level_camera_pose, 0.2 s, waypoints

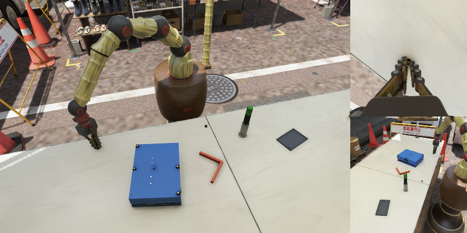R -476 934 738, 3 100 -2, -51 0 -86, 6. Base. Camera 961, -3 70 71, 100 4 0
R381733434503600498449500414006 B500500500

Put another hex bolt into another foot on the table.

R381733434502600498449500414026
